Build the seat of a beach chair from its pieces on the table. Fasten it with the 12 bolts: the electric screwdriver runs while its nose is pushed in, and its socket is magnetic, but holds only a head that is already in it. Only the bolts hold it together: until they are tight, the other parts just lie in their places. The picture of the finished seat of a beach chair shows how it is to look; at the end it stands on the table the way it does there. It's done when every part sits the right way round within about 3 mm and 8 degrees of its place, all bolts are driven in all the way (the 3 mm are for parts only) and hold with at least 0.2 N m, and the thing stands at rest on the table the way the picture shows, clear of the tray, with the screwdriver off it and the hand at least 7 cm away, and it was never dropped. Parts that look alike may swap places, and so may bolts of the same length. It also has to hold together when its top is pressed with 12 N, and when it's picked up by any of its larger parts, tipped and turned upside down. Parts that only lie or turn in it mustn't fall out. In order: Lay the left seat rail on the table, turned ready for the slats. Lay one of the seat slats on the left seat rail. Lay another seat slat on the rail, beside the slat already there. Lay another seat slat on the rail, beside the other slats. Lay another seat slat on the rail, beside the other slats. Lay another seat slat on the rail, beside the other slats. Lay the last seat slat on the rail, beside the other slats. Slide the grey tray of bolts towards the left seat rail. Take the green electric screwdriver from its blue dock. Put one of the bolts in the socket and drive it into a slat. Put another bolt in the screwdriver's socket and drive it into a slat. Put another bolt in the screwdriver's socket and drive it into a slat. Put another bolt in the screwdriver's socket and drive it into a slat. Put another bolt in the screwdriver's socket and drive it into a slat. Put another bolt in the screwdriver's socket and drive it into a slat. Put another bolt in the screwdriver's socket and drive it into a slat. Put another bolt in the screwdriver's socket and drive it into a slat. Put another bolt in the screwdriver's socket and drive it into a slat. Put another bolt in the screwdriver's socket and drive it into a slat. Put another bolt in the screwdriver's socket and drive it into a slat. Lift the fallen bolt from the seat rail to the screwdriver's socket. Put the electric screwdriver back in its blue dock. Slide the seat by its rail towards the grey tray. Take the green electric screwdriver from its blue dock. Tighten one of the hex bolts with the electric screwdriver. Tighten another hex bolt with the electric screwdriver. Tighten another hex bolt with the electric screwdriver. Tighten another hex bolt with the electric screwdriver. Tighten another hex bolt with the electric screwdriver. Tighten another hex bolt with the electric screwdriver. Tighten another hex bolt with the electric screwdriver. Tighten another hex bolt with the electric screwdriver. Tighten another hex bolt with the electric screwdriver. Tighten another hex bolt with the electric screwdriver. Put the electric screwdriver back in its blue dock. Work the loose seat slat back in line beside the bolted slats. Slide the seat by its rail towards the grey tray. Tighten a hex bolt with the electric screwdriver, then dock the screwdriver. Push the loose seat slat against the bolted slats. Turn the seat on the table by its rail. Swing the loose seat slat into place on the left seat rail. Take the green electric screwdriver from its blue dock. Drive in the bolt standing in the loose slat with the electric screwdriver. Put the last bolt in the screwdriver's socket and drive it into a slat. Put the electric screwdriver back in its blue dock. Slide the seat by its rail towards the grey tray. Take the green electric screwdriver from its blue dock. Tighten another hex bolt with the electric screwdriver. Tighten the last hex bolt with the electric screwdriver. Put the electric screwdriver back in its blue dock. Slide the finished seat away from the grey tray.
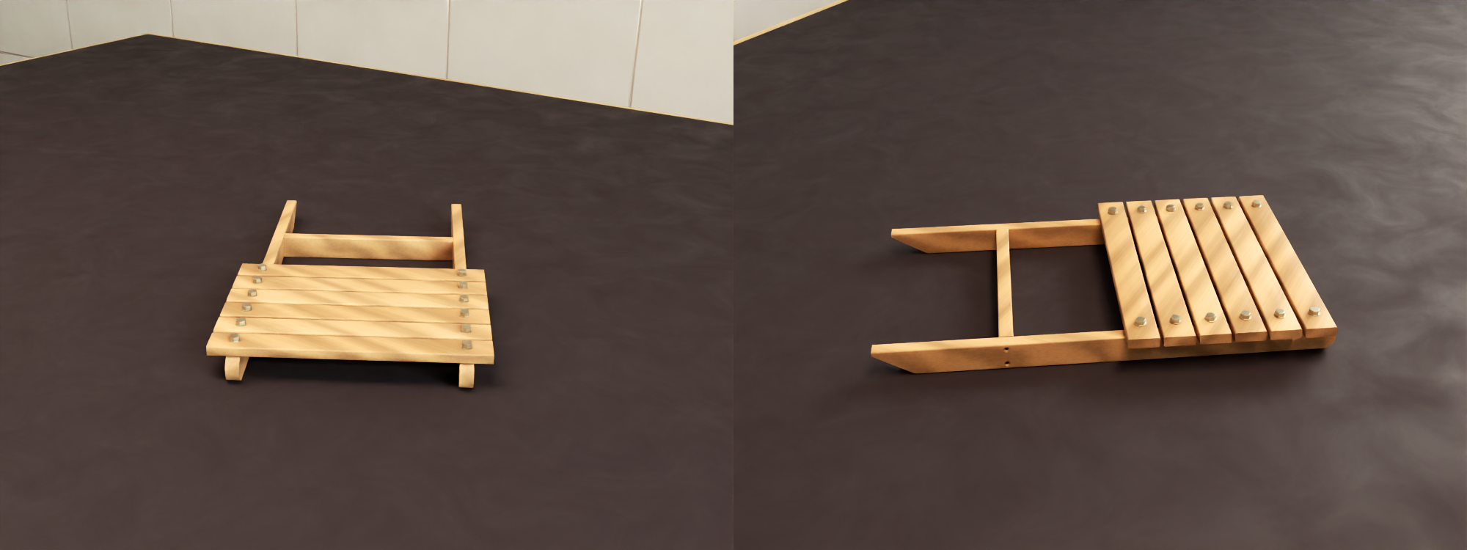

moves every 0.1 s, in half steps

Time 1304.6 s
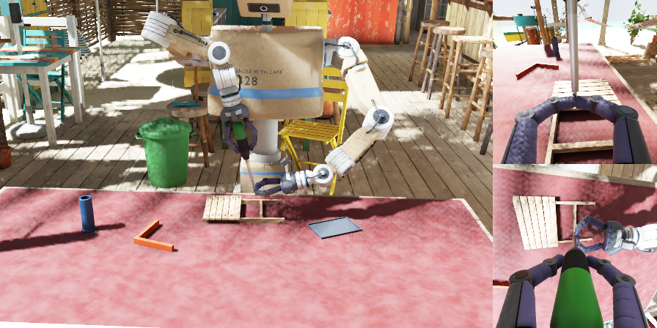C522 R500649647525597494597475495028t500478645i500522646e434559665 L507686646403524505505500600000t500506630i500495630e613636675

R501500502
R501502502
R502502503
R502502503
R501500502
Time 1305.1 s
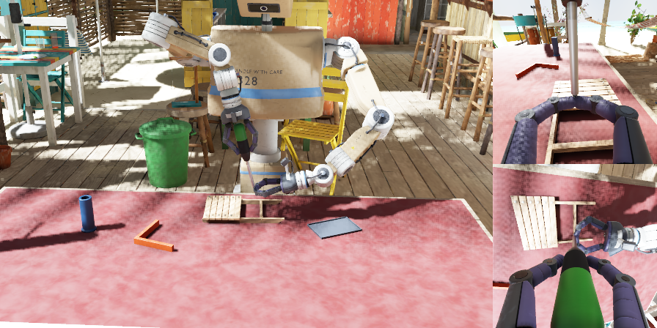C522 R500651647525597494597475495028t500478645i500522646e435560665 L507686646403524505505500600000t500506630i500495630e613636675

R501500502 Li500506495
R501502502
hold
R499502503
R500502504
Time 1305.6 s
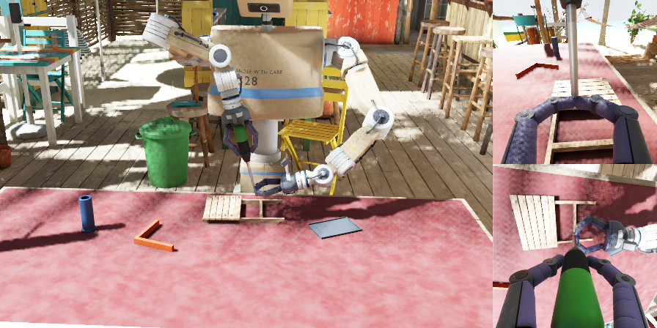C522 R500651647525597494597475495028t500478645i500522646e435560664 L508687646403524505505500600000t500506630i500494630e613636675

R502504503
R502504503
R501504502
hold
Li500507495
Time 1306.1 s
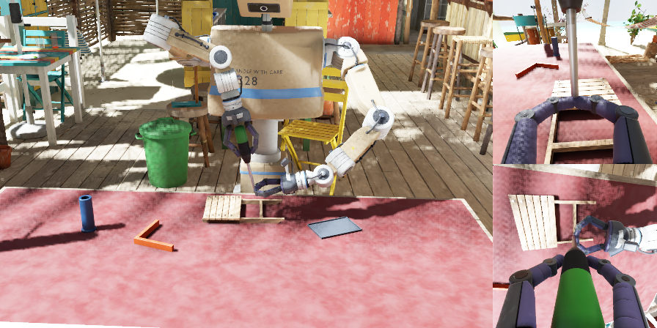C522 R500652647524597494597475495028t500478645i500522646e436561664 L508687646403524505505500600000t500506630i500494630e612636675

Li500508494
Lt500497499
R499498503 Li500509493
R499496503 Li500510493
R498494504 Lt500496498i500511492
R498494504 Lt500495498
Lt500495497i500512491
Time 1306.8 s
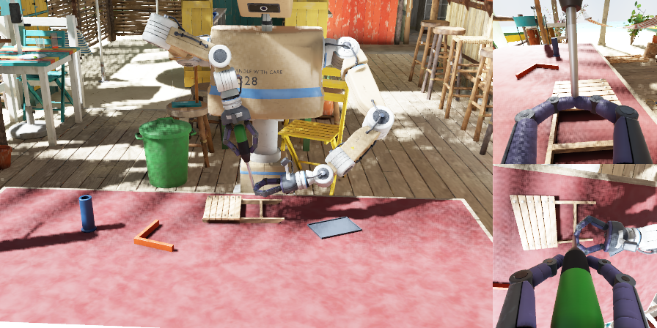C522 R500651647524597494597475495028t500478645i500522646e435560664 L507686646403524505505500600000t500506629i500494630e612636675

Lt500494497i500513490
Li500514490
Lt500494497i500514489
Lt500494497i500515488
Lt500493496i500516487
hold
R499496503 L499498503t500497498i500509494
R499494503 Lt500500501i500501500
R499492503 Lt500502500i500498500
Lt500505500i500495500
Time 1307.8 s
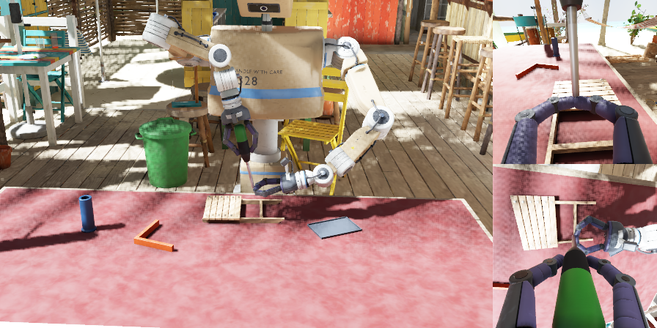C522 R500651647524597494597475495028t500478645i500522646e435560665 L507686646403524505505500600000t500506629i500494631e612636675

R492492498499500503500 Lt500508500i500492500
R477488488500500507500 Lt500508501i500493500
R471496473501500513500 L510496501e506492494
R475514452501500522500 L526494501500498496500
R486530448501500525500 L537504508500496493500
